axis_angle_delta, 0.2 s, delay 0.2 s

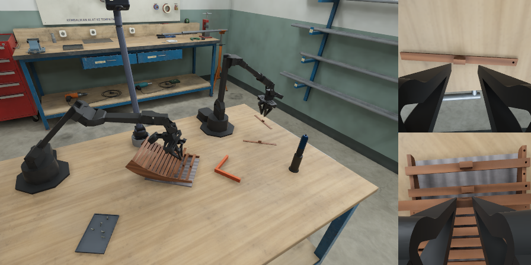R 300 96 79, 19 24 -95, 76 -65 -1, 17. L 122 790 57, 0 0 -100, -99 14 0, 32. Camera 1048 -253 751, -72 43 -54, 49 87 4

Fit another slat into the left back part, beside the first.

right position: 0.0 -0.1 -0.4; rotation: -0.97 -0.16 0.16 0.3; gripper: 1.2
left position: 0.0 0.0 0.0
